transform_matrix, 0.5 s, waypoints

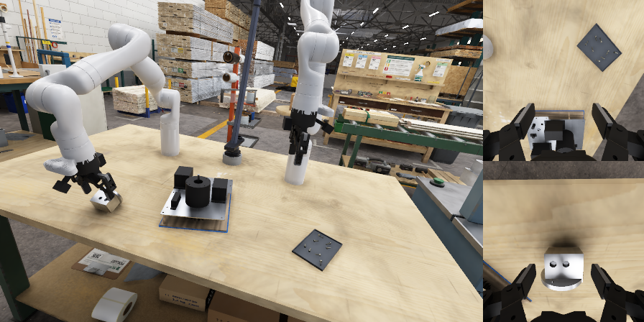R 604 -244 73, -26 0 -96, -1 -100 0, 81. L 385 317 241, 0 0 -100, 96 28 0, 84. Camera 1110 328 501, -89 -22 -39, -28 95 10
right matrix: 0.964 -0.009 -0.265 0.604 -0.009 -1.000 0.001 -0.244 -0.265 0.001 -0.964 0.073; gripper: 0.081
left matrix: -0.276 0.961 0.004 0.385 0.961 0.276 -0.003 0.317 -0.004 0.003 -1.000 0.241; gripper: 0.084

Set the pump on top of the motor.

right matrix: 0.965 -0.011 -0.264 0.593 -0.011 -1.000 0.002 -0.244 -0.264 0.001 -0.965 0.035
left matrix: -0.277 0.961 0.004 0.385 0.961 0.277 -0.004 0.317 -0.005 0.003 -1.000 0.241
